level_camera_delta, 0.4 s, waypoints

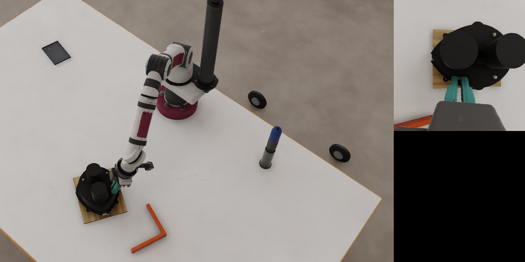R -184 1571 807, -32 95 1, -24 -9 97, 6. Camera 1655, 5 83 56, 100 -6 0

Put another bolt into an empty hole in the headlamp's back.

R500500501500500500515
